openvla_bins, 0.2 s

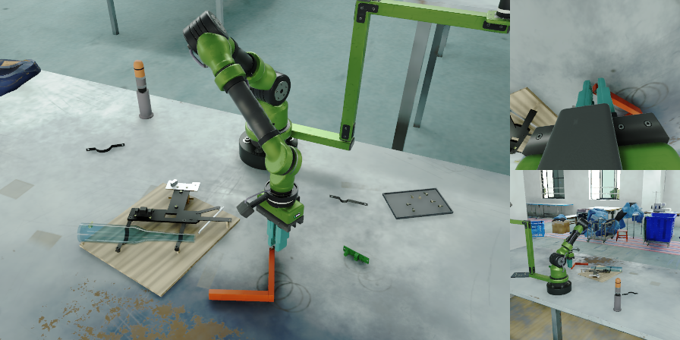R 50 159 1048, -3 82 58, 68 43 -59, 12. Camera 787, 0 -80 -60

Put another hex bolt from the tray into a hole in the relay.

128 128 129 108 116 144 33
